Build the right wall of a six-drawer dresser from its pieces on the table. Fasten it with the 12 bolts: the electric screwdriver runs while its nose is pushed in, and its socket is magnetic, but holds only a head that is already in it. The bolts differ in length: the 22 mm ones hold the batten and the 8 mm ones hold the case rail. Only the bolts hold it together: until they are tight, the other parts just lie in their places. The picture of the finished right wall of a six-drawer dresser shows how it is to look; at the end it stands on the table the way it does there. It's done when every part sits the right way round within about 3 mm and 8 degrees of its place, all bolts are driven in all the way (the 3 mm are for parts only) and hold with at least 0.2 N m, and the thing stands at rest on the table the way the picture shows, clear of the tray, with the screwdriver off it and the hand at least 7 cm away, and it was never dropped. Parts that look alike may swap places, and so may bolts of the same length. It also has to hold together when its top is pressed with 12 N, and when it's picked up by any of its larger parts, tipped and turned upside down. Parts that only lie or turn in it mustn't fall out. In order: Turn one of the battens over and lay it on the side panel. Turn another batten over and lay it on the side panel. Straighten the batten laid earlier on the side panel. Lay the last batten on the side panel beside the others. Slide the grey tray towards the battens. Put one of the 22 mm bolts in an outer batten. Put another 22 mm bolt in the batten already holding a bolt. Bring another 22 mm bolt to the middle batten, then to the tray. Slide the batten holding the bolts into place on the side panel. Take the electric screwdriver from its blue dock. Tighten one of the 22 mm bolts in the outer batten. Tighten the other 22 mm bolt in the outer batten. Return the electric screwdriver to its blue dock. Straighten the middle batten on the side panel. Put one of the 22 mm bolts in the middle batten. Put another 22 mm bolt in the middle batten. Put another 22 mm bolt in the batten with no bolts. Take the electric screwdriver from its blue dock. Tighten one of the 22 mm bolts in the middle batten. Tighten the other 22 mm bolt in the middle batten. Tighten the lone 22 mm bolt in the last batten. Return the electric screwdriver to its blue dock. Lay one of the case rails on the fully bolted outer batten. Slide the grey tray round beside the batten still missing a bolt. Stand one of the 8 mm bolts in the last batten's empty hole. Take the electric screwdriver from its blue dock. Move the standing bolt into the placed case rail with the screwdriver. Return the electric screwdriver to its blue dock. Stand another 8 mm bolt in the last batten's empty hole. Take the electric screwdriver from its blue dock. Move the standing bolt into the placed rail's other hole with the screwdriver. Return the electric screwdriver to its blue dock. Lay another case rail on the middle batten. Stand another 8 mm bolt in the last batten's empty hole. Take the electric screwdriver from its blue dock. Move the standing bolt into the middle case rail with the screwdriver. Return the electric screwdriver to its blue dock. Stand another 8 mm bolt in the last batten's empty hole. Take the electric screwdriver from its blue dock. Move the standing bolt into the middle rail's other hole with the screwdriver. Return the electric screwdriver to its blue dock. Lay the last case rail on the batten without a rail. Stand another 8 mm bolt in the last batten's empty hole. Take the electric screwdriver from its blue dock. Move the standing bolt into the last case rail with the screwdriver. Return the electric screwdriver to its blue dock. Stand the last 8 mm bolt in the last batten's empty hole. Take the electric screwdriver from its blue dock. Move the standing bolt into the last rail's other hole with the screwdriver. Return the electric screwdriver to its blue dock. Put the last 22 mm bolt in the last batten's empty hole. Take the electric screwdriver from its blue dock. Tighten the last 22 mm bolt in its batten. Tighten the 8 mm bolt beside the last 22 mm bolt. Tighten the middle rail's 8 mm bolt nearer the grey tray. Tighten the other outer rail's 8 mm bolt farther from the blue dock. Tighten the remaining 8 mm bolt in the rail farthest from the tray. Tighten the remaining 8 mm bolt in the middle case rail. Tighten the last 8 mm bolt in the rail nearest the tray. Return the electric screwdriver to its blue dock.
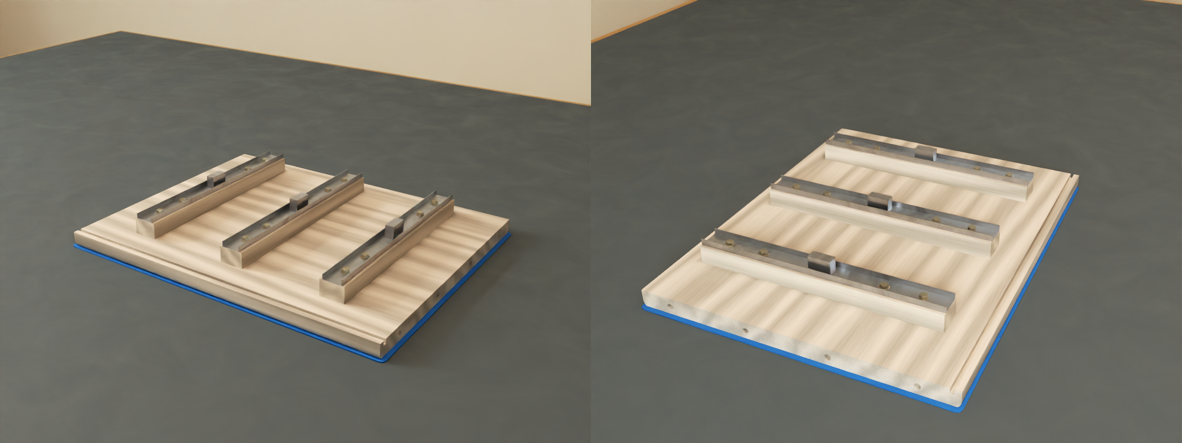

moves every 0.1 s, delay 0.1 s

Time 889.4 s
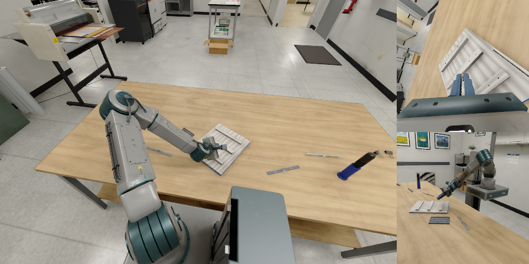C546 R526676390546561564531557424006e431584354 E420547

R509497494488485467500
R507500495488487469500
R507503494488489473500
R506508495491493480500
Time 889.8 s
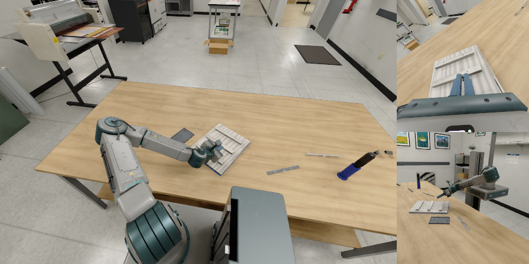C546 R530675387557547567568518429006e414618349 E420547

R504511497494496487500
R502513499497498493500
R500511500
R501506500
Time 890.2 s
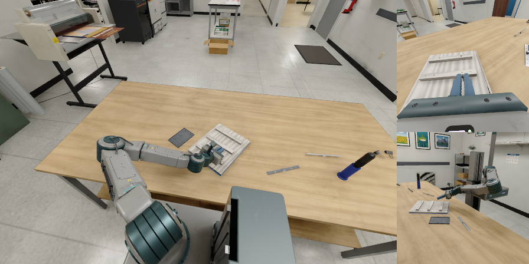C546 R531679386561542567574500433006e411630345 E420547

hold
hold
hold
hold
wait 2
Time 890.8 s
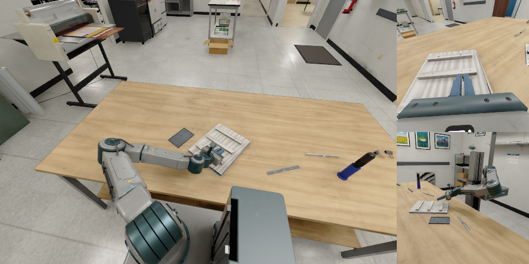C546 R532680386561542567574500432006e411631345 E420547

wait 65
R501501502
R502501503
R503501504
R503501505
R503501505500499500500
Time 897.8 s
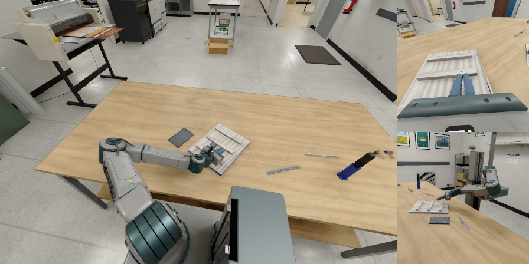C546 R532680387561542567574500432006e412631346 E420547

R503500505
R503500504
R503501505
R504501505
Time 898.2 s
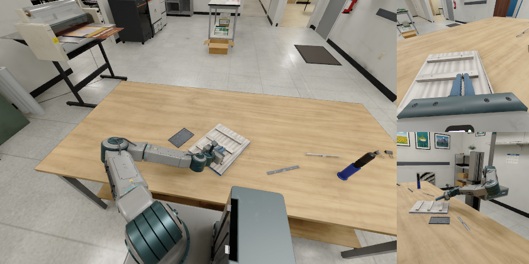C546 R534681389561542567574500433006e414631347 E420547

R504501505
R504501504
R503501504
R503501504
